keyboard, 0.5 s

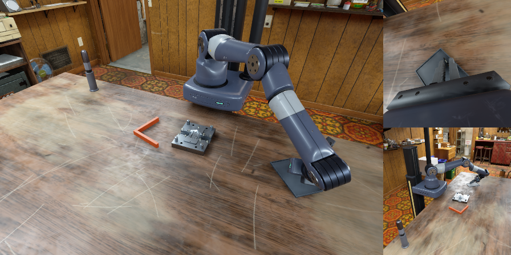R 371 539 507, 19 68 71, 97 0 -26, 12. Base. Camera 1318, 1 60 80, 100 -2 0

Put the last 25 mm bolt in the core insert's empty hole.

> r2 x12
